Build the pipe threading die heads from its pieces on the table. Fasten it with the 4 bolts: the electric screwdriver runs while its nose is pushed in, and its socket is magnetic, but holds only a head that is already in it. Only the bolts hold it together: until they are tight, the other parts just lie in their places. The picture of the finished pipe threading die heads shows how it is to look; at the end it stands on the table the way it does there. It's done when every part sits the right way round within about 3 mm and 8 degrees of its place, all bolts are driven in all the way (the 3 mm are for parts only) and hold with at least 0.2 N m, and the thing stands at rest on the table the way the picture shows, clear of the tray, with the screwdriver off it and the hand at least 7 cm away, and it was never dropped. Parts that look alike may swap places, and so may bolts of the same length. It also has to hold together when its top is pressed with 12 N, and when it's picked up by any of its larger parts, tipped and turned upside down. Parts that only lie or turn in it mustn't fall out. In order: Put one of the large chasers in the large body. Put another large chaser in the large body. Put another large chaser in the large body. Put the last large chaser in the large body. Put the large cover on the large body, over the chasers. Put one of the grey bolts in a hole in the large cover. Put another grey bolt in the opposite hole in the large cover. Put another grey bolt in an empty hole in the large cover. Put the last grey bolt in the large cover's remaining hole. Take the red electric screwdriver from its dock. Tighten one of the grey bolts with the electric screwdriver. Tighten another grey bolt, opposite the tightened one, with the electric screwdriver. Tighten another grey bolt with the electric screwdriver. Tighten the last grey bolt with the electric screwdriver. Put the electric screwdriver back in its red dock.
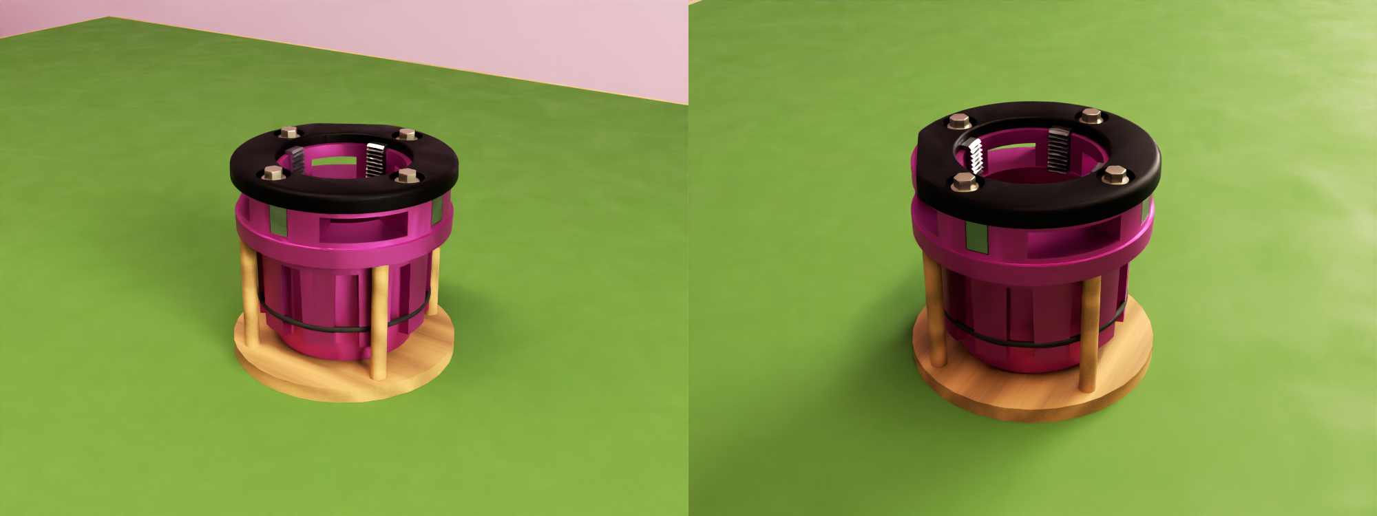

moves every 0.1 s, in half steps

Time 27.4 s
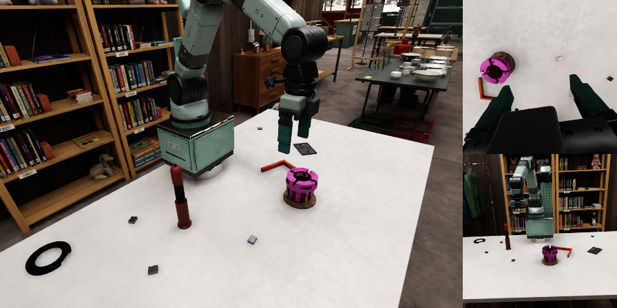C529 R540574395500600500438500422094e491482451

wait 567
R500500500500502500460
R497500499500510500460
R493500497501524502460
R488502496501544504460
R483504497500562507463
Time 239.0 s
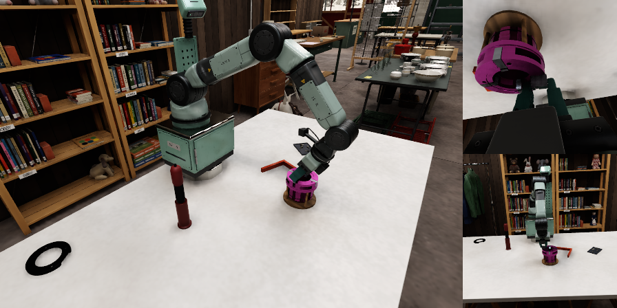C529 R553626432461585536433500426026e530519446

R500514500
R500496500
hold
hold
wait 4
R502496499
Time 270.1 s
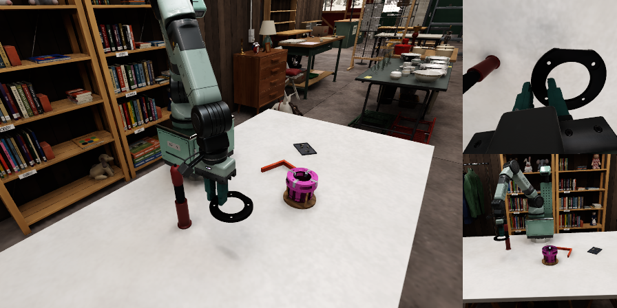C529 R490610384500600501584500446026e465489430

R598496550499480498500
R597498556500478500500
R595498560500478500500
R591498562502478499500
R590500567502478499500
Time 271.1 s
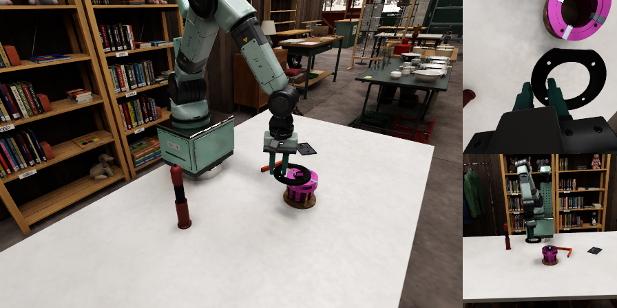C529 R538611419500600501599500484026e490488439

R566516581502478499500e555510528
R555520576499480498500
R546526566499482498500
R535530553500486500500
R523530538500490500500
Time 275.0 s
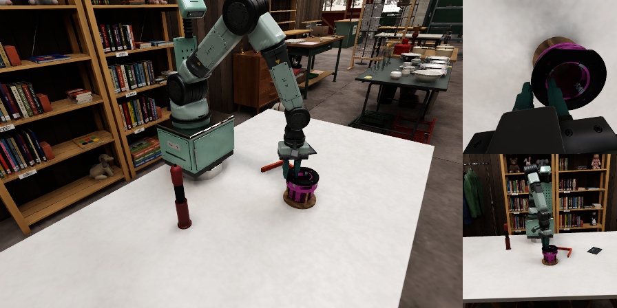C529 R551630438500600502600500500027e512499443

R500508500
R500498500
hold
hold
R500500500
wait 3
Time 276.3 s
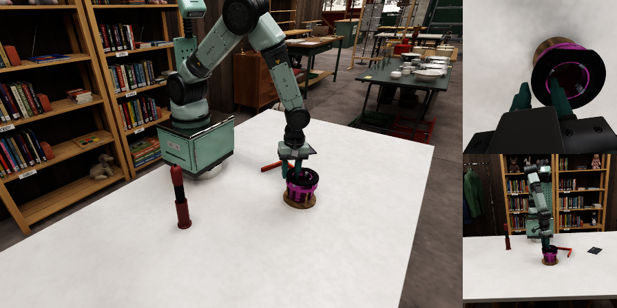C529 R551630438500600502600500500033e512499443

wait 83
R500494500
R500486500500500500482
R500474500
R502462503
R518454531
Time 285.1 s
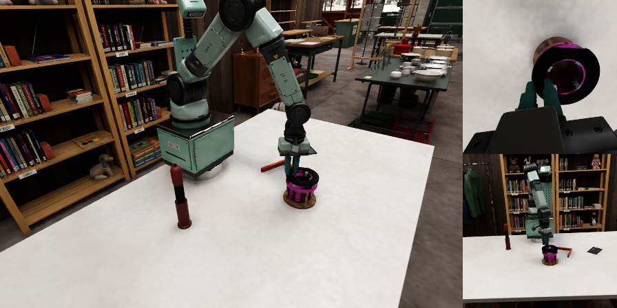C529 R551625438500600502600500500015e509496444

R539454566502498499500
R552462593503496498500
R555474598504496499500
R557484604504496499500
R555490605503496501500
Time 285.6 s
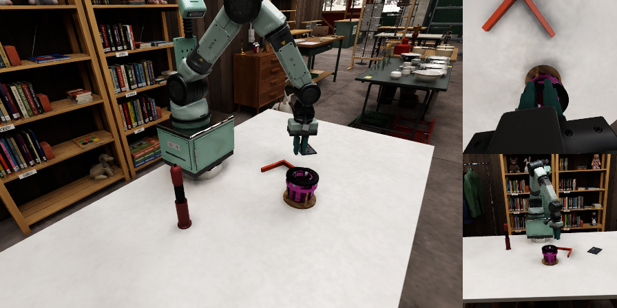C529 R563616459501600504600499503015e512493455

R553496609502496499500
R548498605503496498500
R545502604504496499500
R544506603504496499500
R543510601504496499500
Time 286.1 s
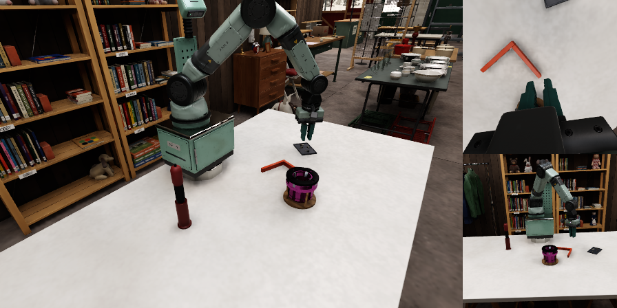C529 R575616484501600506600498506015e522497467

R540512601504496499500
R538516602503496501500
R537520600503496501500
R536528601504496502500
R533534601504496502500
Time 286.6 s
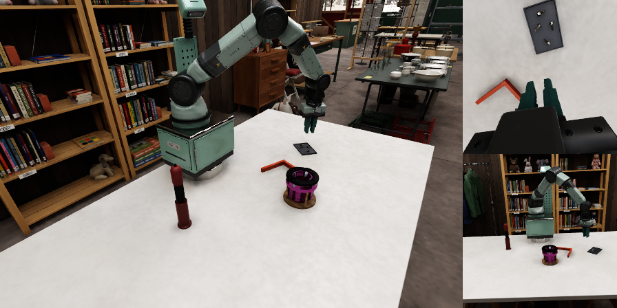C529 R586621513500600510599499510015e533506480

R528542597
R526550593503496501500
R525560584
R521564572504498499500
R514562551
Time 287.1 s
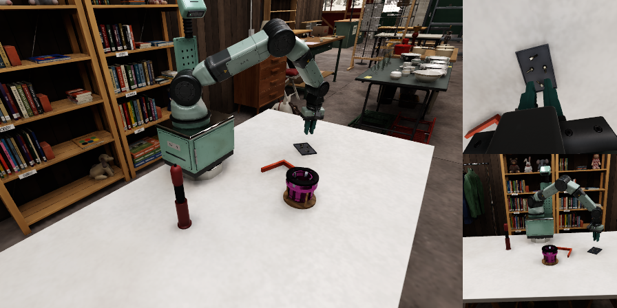C529 R593634535498599512599500513015e542522494

R508560533
R504550521
R502540511500498500500
R502524503
R501514502500500500500
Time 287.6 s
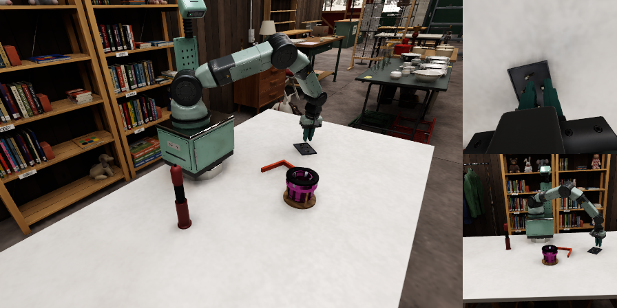C529 R594646540498599513599500514015e546533498

hold
R500502500
hold
hold
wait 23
R500504500
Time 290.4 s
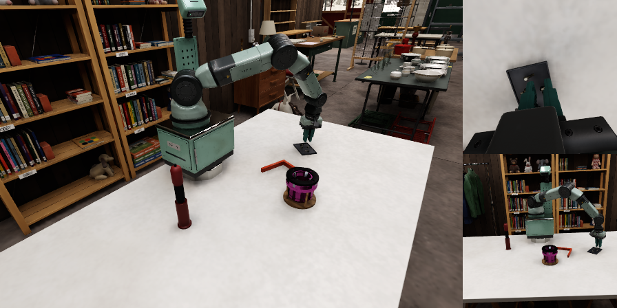C529 R594646541498599513599500513015e546533498

R502508499
R502514499
R503520501
R501524502
R500522500
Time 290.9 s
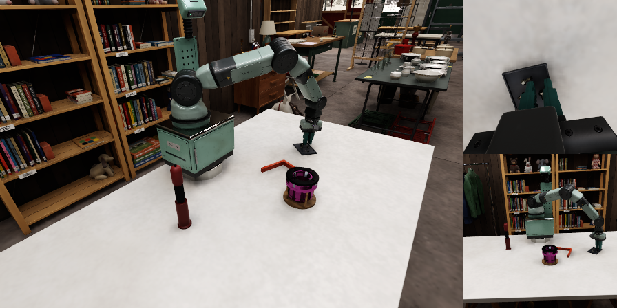C529 R595651541498599513599500513015e547536499

R499516498
R500512500
hold
R500502500
R502500499500500500485
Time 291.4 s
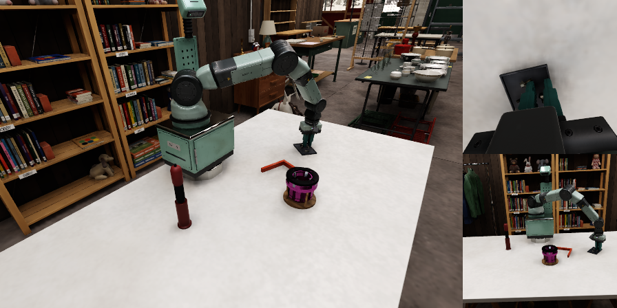C529 R595653540498599513599500513015e547538499

hold
hold
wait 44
R498494501
R498484501
R500464500
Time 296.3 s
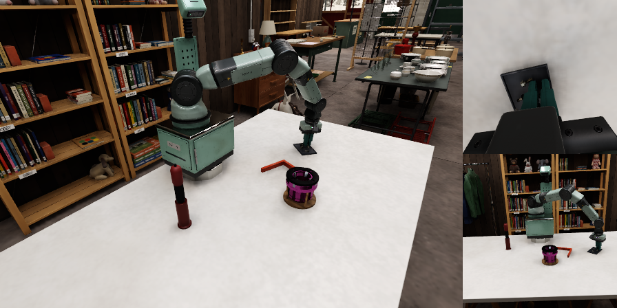C529 R594652541498599513599500513008e547537499

R499444496501500502500e488456493
R497422481505502504500
R492410462510502508500
R487412444515504512500
R485416431519506514500
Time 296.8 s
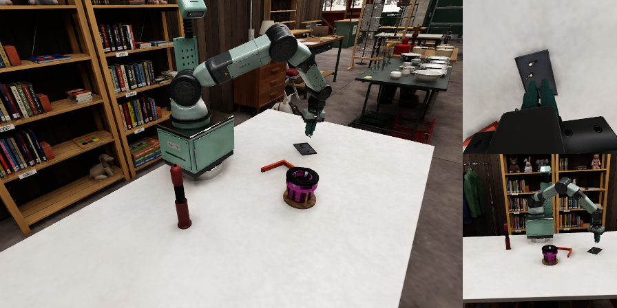C529 R593633534495598519599503512008e543523489

R481426417523508516500
R476436410527508518500
R473446405530508516500
R472452399533508514500
R469460398535510513500
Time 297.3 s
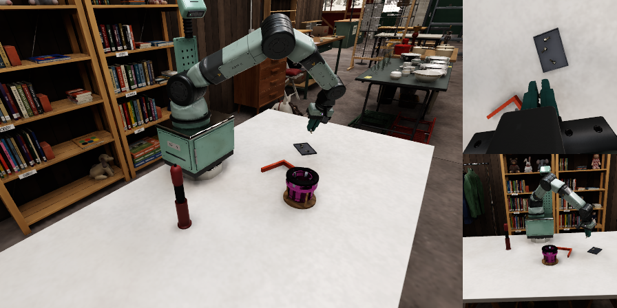C529 R587617511485590542599514507008e535517459

R469466396535510513500
R466474398535510510500
R465478401538512506500
R463482400537512502500
R460486399538512499500
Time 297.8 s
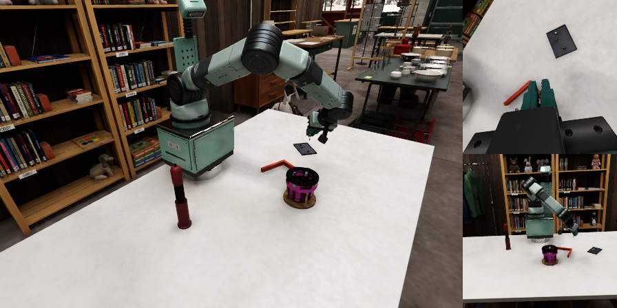C529 R578610485485571569598519502008e520523430

R460490399539514498500
R458492401538516496500
R456496397539518493500
R453500399538518489500
R451506401541520485500
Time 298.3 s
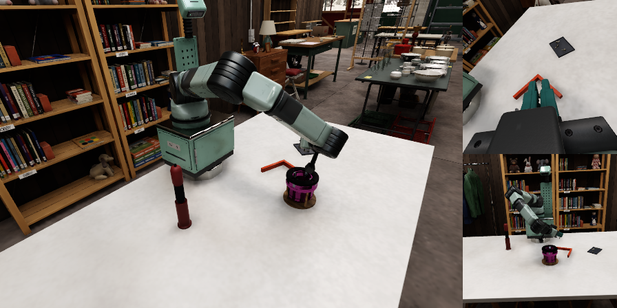C529 R567608459500544590599514494008e499537408

R453508407537520483500
R455514410534520482500
R457520421529518483500
R464528435526516485500
R474530453518512488500
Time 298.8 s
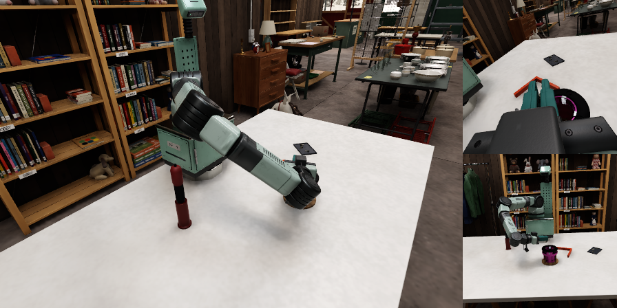C529 R555612437520515597598502479008e479556398

R483530471512508492500
R492526484
R498518494502502499500
R499510498
hold
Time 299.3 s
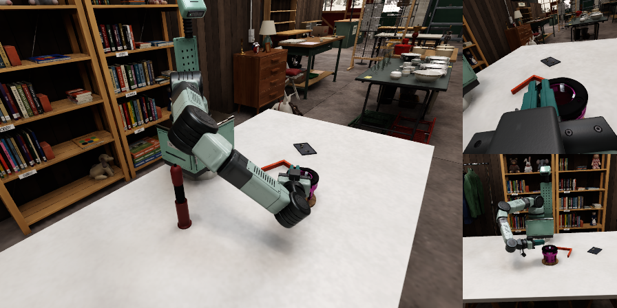C529 R553618433525509597597500475008e476564397

hold
hold
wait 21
R502504499
R502508499
R501510502
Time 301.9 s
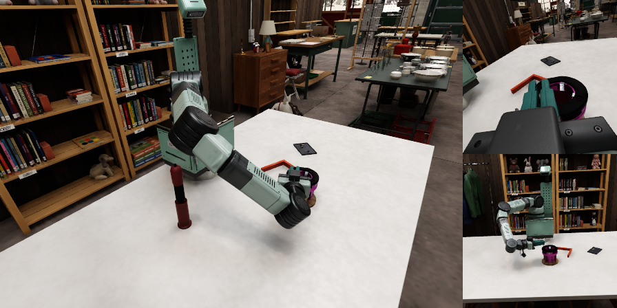C529 R553619433525509597597500475008e477565397

R500510500
R500510500
R500508500
R500508500
R500508500
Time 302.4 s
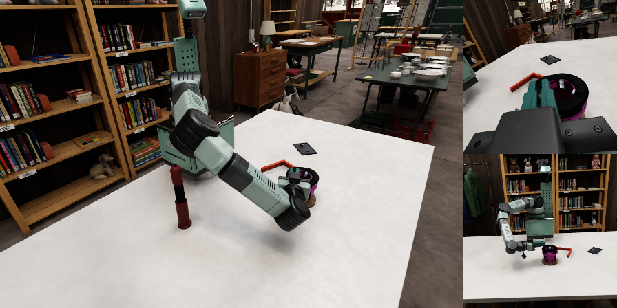C529 R553621433525509597597500475008e477566397

R500508500
R500510500
R500510500
R500510500
R500506500
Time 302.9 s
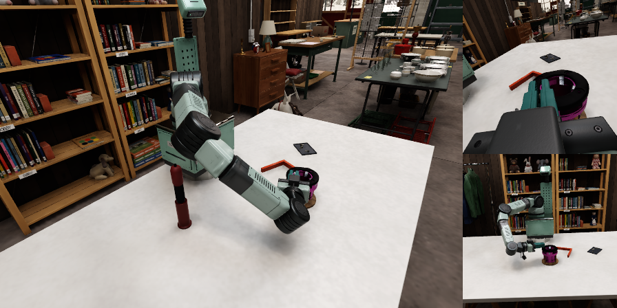C529 R553623433525508597597500475008e478568398

hold
R500500500
hold
hold
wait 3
R500500500500500500514
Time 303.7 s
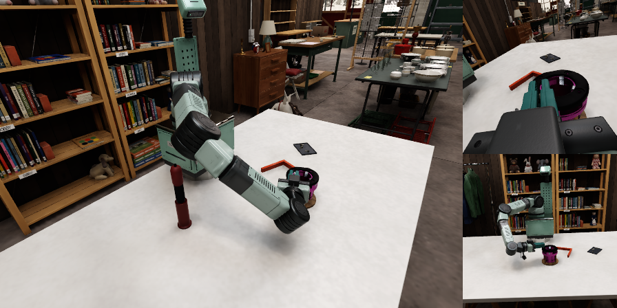C529 R553623433525509597597500475008e478568398

R500500500500500500510
hold
hold
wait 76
R500496500
R500490500500500500497
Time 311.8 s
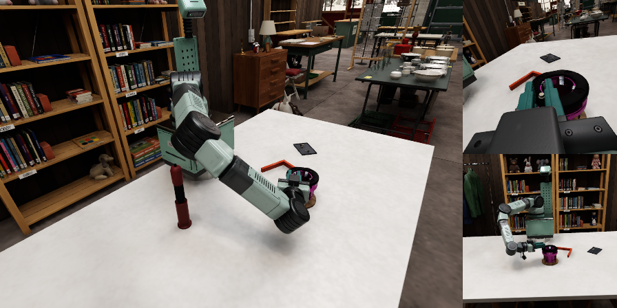C529 R553623433525509597597500475018e478568398

R500478500500500500507
R501470502
R513464523486498522500
R531460551469494547500
R544466577461496571500
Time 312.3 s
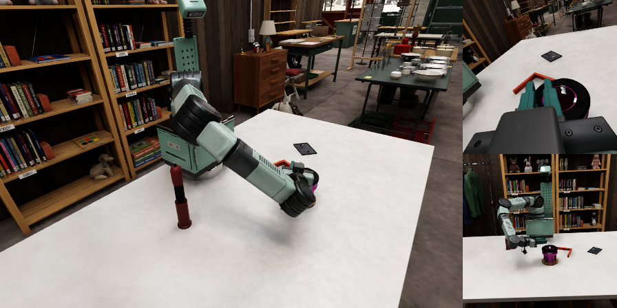C529 R556615438521522595596512476015e481554398

R550476589460504584500
R549486592459512587500
R550490594458520585500
R547498593455528578500
R548502595453534570500
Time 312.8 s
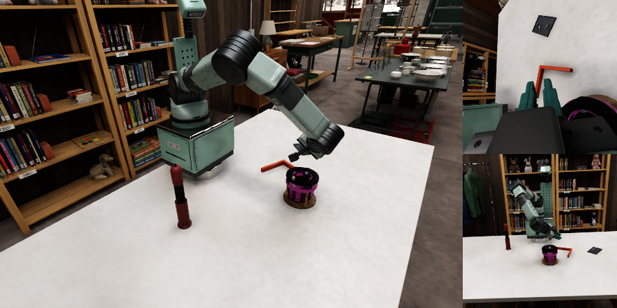C529 R568612461500561579563562452015e507522419

R548508595450538559500
R547512596450542552500
R546516594448548541500
R543518594450550533500
R543522594452552525500
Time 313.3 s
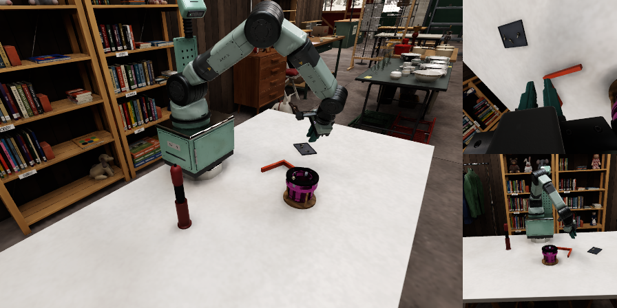C529 R580615485492587548510549413015e526507454

R541528595452554518500
R538534590453554509500
R536540594456556503500
R532550589459556496500
R530556581465552490500
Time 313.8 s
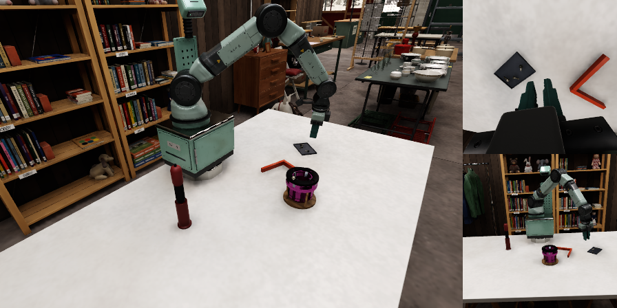C529 R590624508499599513462512408015e534508494

R526564572471544488500
R521568558476538489500
R515568541483528489500
R509564528489518491500
R504554514494510494500
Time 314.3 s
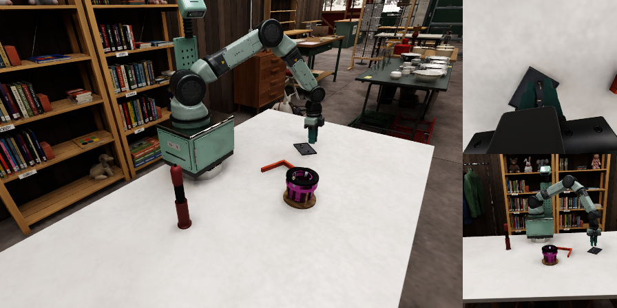C529 R595639521509599494438501422015e535522520

R503540508
R501526502
R498514501
hold
hold
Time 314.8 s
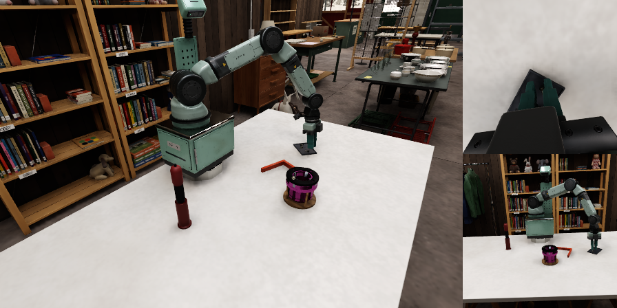C529 R595647523510599492436500424015e537527523

hold
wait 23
R500504500
R502508499
R502514499
R502518499
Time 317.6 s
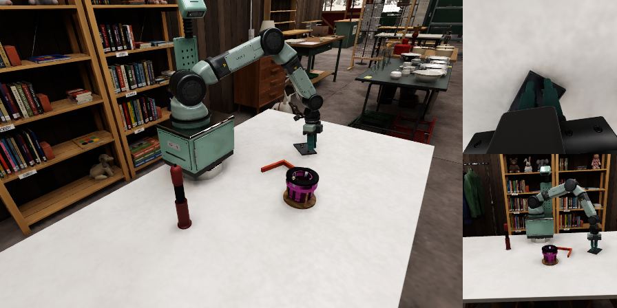C529 R596649523510599492436500423015e537528522

R499522498
R499522498
R500518500
R500512500
hold
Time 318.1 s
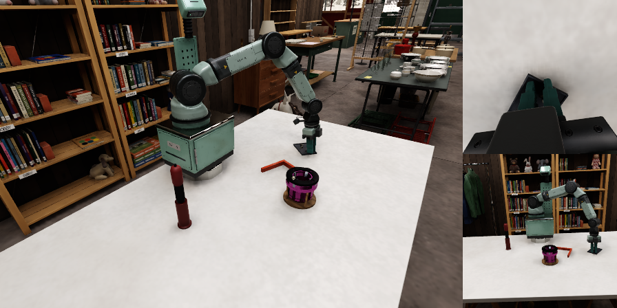C529 R596653522510599492436500423015e538531523

R500502500
R500500500500500500485
hold
R500500500
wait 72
R500498500
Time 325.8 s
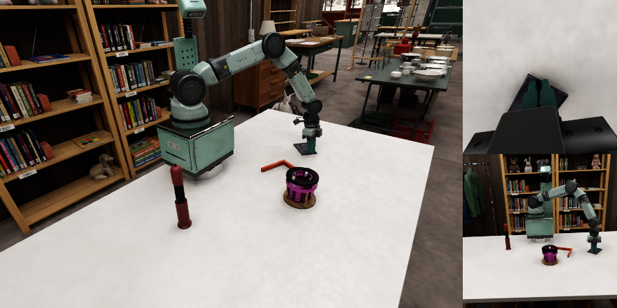C529 R596653522510599492436500423008e539531523

R500494500
R500484500
R500466500
R498446497497502499500
R496426483492510498500
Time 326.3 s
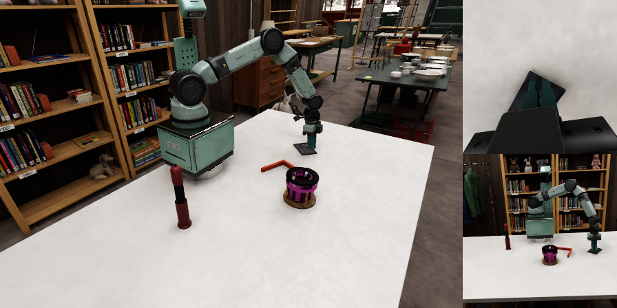C529 R596647522510599492435500424008e537526523

R491416465484518498500
R486412447474528498500
R482420433467536498500
R476428420462542497500
R474438409456548495500
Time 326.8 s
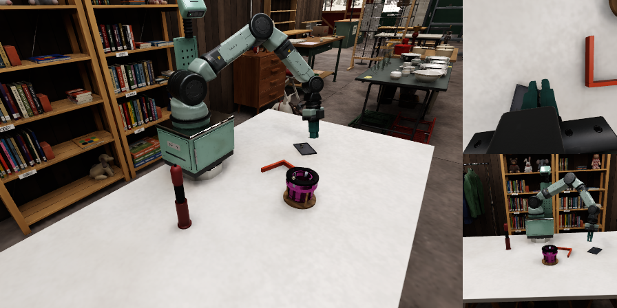C529 R592626508507594468418488444008e526517532

R472450403452550496500
R473458401449552495500
R470468400448550494500
R469474398445548493500
R467478395443550494500
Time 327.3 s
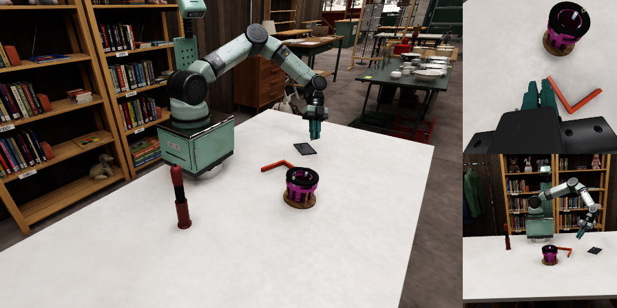C529 R584616483489572432403478493008e525529543

R467482395445548496500e530606509
R466488398443544497500
R465494396441542498500
R468500404445538500500
R468504408448536501500
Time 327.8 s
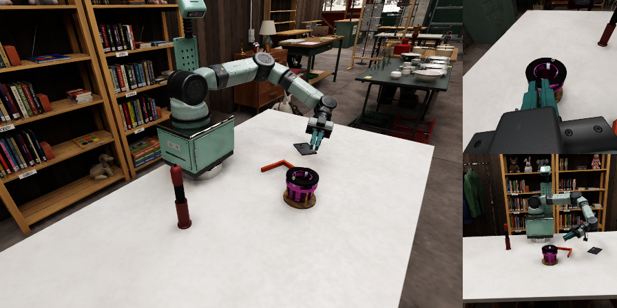C529 R575613457459534415409489540008e534557540

R475512426458526502500
R481518443468520502500
R488520464479512504500
R494518480488506503500
R497514492
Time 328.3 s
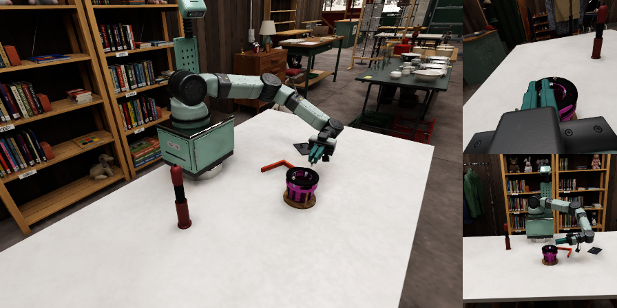C529 R571617444445510417417500555008e539575529

R498510497
hold
hold
hold
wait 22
R502500499
